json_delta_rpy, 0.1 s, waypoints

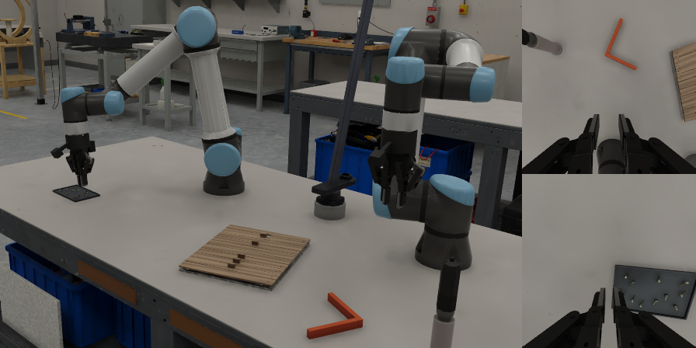R 483 -661 78, 2 12 -99, 4 -99 -12, 10. L 399 432 271, 1 1 -100, 0 -100 -1, 28. Camera 1555 1042 698, -72 -62 -29, -66 75 3

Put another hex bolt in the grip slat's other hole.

{"right": {"position": {"x": 15.8, "y": -63.7, "z": -11.4}, "rotation": {"roll": -6.0, "pitch": -1.6, "yaw": 0.0}}, "left": {"position": {"x": 0.2, "y": -0.1, "z": 0.1}, "rotation": {"roll": -0.1, "pitch": 0.0, "yaw": 0.3}}}
